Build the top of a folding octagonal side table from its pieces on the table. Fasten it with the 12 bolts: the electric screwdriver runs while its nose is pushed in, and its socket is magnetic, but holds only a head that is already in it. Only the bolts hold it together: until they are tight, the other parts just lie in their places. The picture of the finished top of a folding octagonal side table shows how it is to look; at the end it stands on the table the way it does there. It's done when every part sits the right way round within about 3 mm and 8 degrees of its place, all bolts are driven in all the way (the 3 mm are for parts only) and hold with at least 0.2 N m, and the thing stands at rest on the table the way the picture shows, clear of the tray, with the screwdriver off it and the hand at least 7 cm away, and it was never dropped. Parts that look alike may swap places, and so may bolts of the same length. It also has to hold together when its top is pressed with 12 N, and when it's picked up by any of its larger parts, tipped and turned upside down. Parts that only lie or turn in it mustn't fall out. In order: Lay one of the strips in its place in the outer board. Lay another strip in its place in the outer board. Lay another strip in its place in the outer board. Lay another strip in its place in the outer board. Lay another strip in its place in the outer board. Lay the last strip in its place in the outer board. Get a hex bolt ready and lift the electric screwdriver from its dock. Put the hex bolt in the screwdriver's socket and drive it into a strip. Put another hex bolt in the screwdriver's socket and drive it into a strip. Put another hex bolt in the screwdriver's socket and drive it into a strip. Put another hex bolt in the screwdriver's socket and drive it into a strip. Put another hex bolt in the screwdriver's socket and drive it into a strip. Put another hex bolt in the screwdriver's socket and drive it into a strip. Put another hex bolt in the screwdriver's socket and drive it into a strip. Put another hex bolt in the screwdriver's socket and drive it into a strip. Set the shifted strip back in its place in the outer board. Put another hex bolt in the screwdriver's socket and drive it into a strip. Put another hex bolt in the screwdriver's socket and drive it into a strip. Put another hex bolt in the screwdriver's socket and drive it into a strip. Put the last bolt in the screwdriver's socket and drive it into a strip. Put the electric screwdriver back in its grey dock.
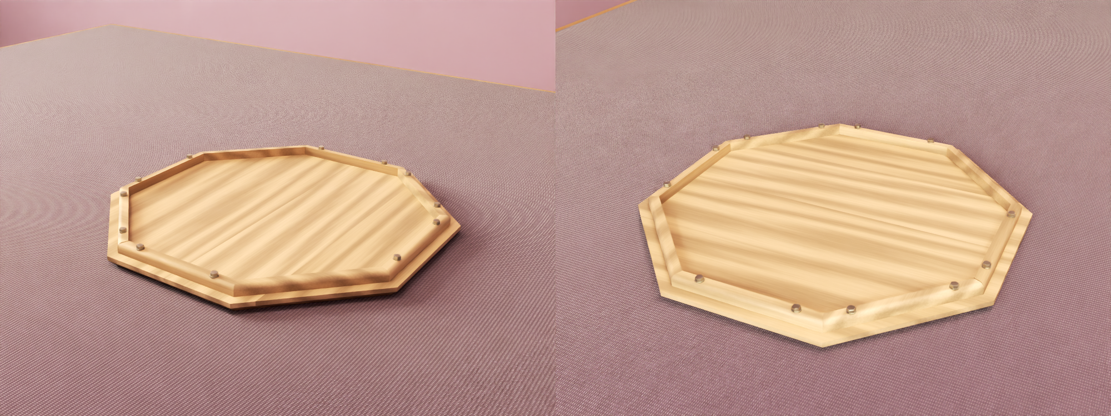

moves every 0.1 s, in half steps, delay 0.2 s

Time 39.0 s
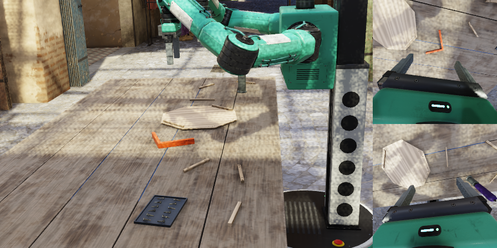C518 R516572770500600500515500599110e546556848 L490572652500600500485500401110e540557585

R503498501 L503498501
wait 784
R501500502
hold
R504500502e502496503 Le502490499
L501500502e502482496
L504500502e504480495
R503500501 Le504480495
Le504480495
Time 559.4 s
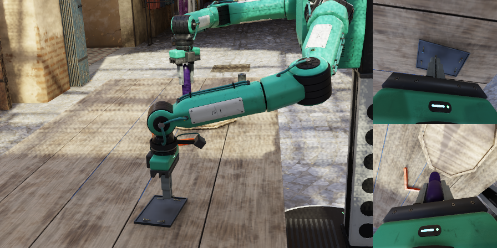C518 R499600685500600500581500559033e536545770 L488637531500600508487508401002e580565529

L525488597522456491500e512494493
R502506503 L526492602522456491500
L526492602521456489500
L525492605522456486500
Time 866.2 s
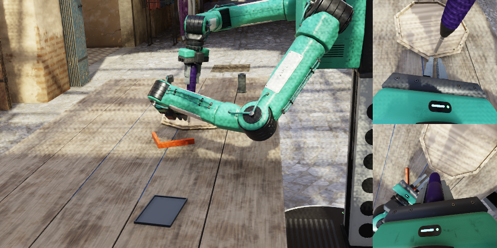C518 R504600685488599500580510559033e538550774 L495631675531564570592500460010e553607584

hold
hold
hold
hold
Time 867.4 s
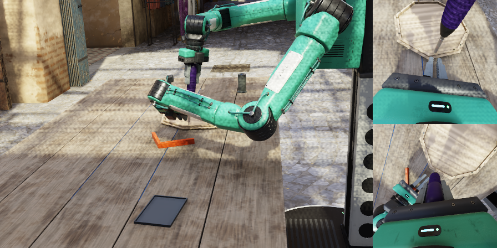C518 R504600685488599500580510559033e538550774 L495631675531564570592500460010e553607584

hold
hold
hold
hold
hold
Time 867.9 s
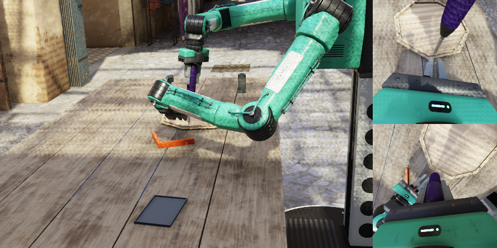C518 R504600685488599500580510559033e538550774 L495631675531564570592500460010e553607584

hold
hold
hold
hold
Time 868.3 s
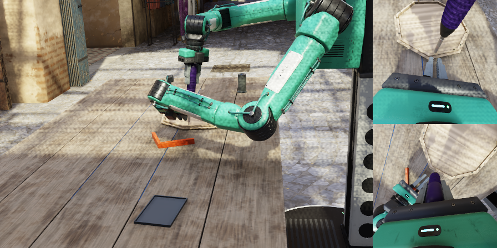C518 R504600685488599500580510559033e538550774 L495631675531564570592500460010e553607584

hold
hold
hold
hold
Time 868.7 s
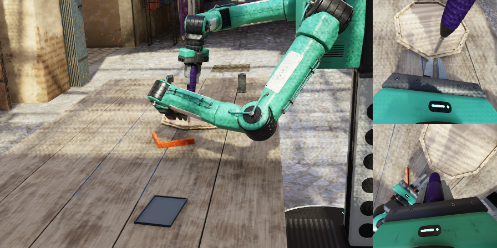C518 R504600685488599500580510559033e538550774 L495631675531564570592500460010e553607584

hold
hold
hold
hold
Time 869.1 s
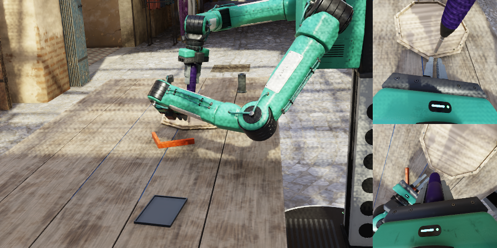C518 R504600685488599500580510559033e538550774 L495631675531564570592500460010e553607584

hold
hold
hold
hold
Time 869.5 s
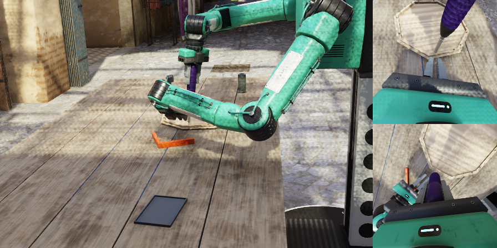C518 R504600685488599500580510559033e538550774 L495631675531564570592500460010e553607584

hold
hold
hold
hold
R498498501500500496500 L501500506498500501490
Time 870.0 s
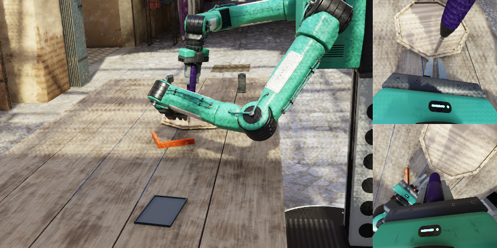C518 R504600685488599500580510559033e538550774 L495631675531564570592500460010e553607584

R487498501500500488500 L498502513498504501500
R479498501499500484500 L495506526498510501500
R480500503500500486500 L492508545498516501500
R489502505501500490500 L491512562498522501500
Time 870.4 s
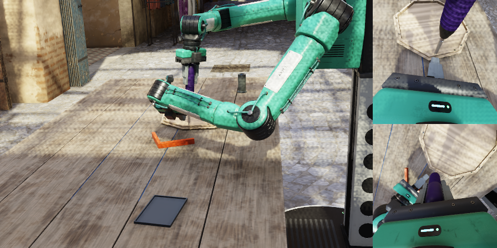C518 R501601685493600500580505559033e537550773 L494632677532565569591500458000e553607585

R498504504500500496500 L489520577498528501500
R501504502501500497500 L489524585499530503500
R502508503 L486520584501528502500
R503510501 L487518574500526500500
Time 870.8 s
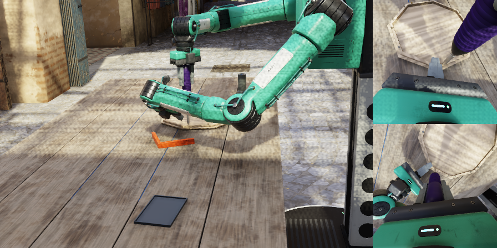C518 R499601685500600500581500559033e537550770 L491637694546565560580500440000e541603605

R501508502 L491514562500520500500
L494510546500514500500
R504506502 L496506528500510500500
R506506501 L498502515
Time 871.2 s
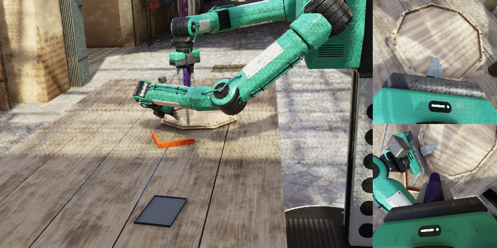C518 R498602685500600500581500559033e537551770 L489640706555565553570500429000e535598621

R506506501 L499506506
R506506501 L498506501501500502500
R504506502 L500506500
L500506500500500500500
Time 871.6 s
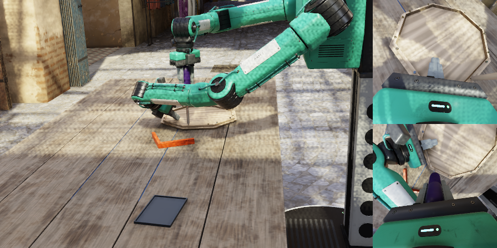C518 R499602685500600500581500559033e537551770 L488642709557564551567500426000e533594628

R502506503 L501508497
R501506502 L501510497
hold
hold
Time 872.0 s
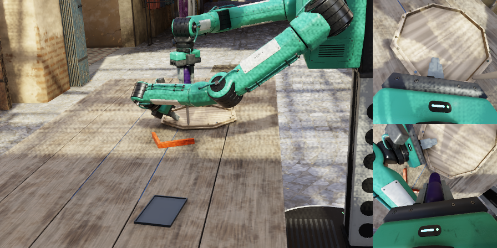C518 R499602685500600500581501559033e537551770 L487642709557564552567500426000e533594630

R504506502
hold
R504508502
hold
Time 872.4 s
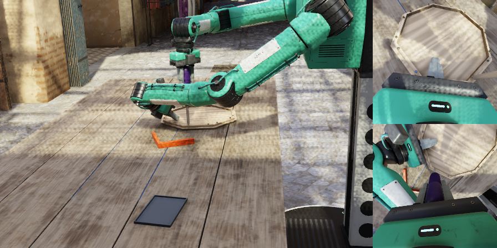C518 R499603685500600500581501559033e537551770 L487642709557564552567500426000e533593630

hold
hold
R501506502
hold
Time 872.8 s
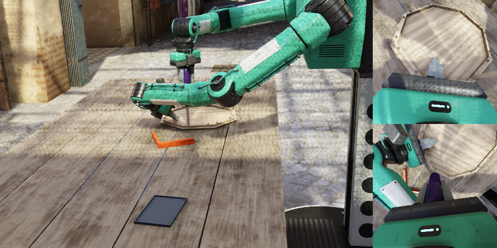C518 R499603685499600500581501559033e537551770 L487642709557564552567500426000e533593630

hold
hold
R501508502
hold
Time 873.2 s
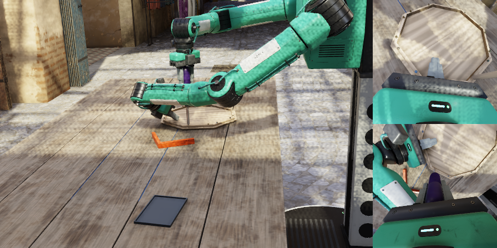C518 R498603685500600500581500559033e537551770 L487642709557564552567500426000e533593630

hold
R504508502
hold
hold
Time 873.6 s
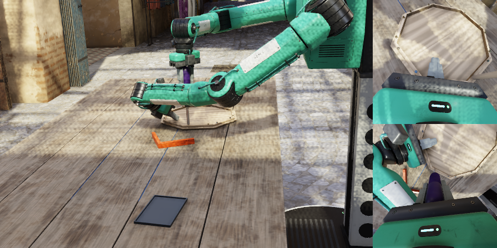C518 R498603685500600500581500559033e537551770 L487642709557564552567500426000e533593630

hold
hold
R503508501
hold
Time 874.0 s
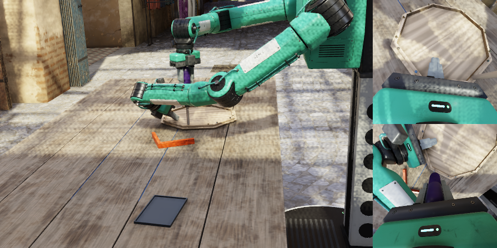C518 R499603685500600500581500559033e537551770 L487642709557564552567500426000e533593630

hold
R502506503
hold
hold
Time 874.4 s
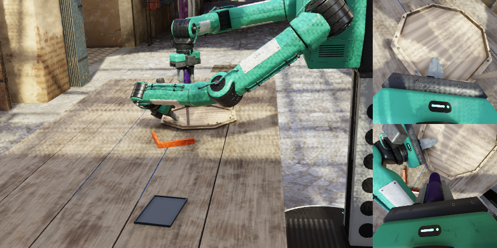C518 R499604685500600500581500559033e537551770 L487642709557564552567500426000e533593630

R504508502
hold
hold
R501508502
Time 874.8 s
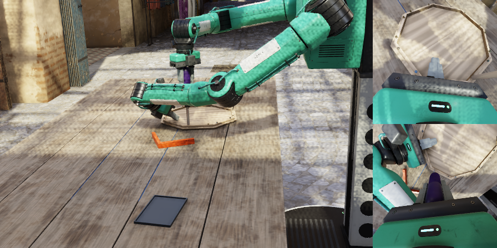C518 R499604685500600500581500559033e537552770 L487642709557564552567500426000e533593630

hold
R501508502
hold
hold
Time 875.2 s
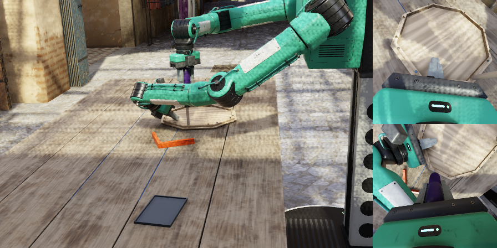C518 R498604685500600500581500559033e537552770 L487642709557564552567500426000e533593630

hold
hold
hold
hold
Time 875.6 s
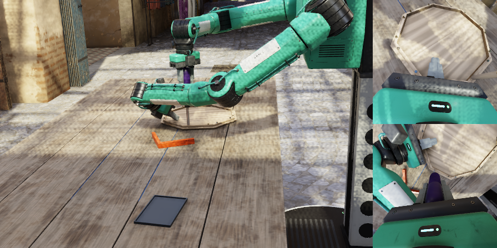C518 R498604685500600500581500559033e537552770 L487642709557564552567500426000e533593630

hold
hold
hold
hold
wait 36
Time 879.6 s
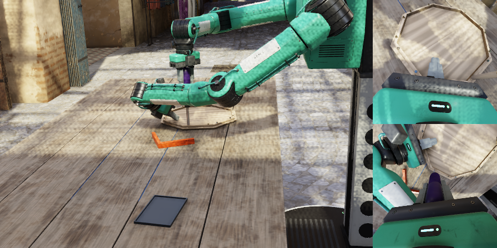C518 R498604685500600500581500559033e537552770 L487642709557564552567500426000e533593630

hold
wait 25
R501504502
R501496502
R503482501
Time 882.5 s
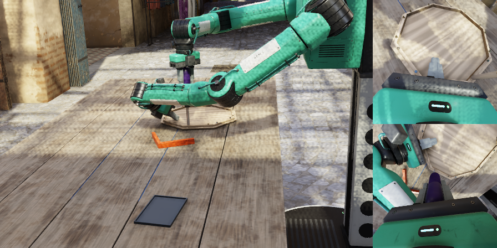C518 R498604685500600500581500559033e537552770 L487642709557564552567500426000e533593630

R504460502
R508434509
R519420531500498500500
R528420553500494500500 L507508496498500501530
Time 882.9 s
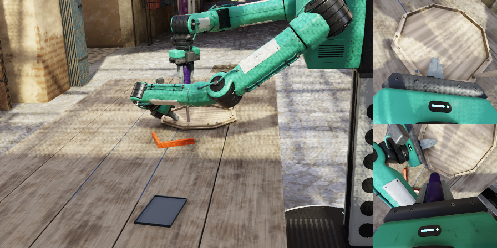C518 R499596686501600501581499559033e536548770 L487642710557564552567500426000e533594630

R535438572500492500500 L505500497
R542456582500492500500 L506488491497500502500
R548468588500492500500 L510468475495500503500
R550474591500492500500 L514452454494500506500
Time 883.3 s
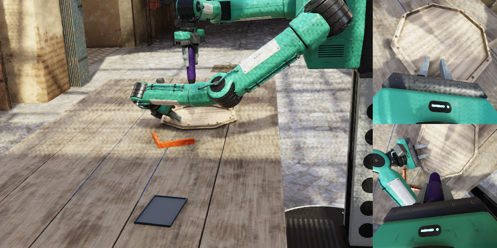C518 R506583700500600500577500563033e541541785 L487641709557564551567500426030e533594628

R551480593502492499500 L517448428494500509500
R549484594502492499500 L521450412492500510500e507506406
R546486594500492500500 L523454401492500510500
R545490595500492500500 L525458397490500511500
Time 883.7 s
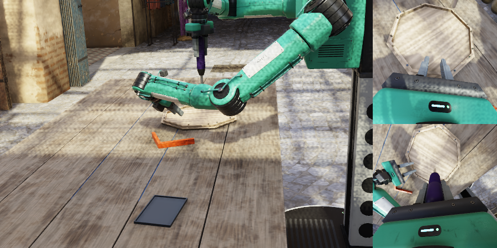C518 R516579721500600501573500568033e552540804 L491631695552571548567500426030e535597610

R546492596500492500500 L526460394489500509500
R549492597500492500500 L524462395489500509500e517480407
R547494598502492499500 L524464398490502511500e512462398
R546494596502492499500 L524466403492502510500
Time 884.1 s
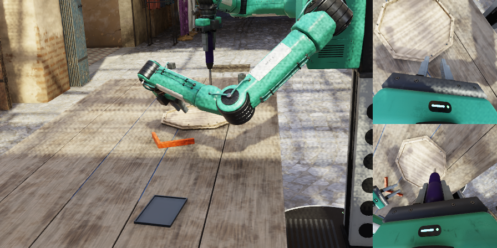C518 R526578742500600500569500572033e570540821 L496622672546579542568500426030e540596588

R545492595502490499500 L525468407491500508500
R548488593500490500500 L524472417491500508500e523470431
R550490591500492500500 L519476432493500507500e515460437
R551490593500492500500 L517482447494502506500e511460449
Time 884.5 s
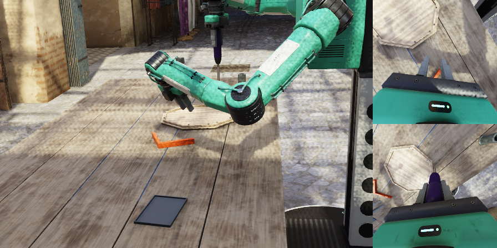C518 R535576762500600500564500577033e591539834 L501616653539585536568500426030e545589569

R550492591502492499500 L512490467
R546492589502492499500 L507494481498500501500
R544496590502492499500
R544496590500492500500
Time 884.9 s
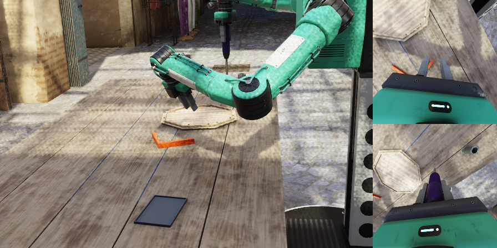C518 R544575780500600501560499580033e609538840 L503613645537587534567500426030e547583562

R544494590500492500500
R545490592502492499500
R550490591502492499500
R551496590501492502500
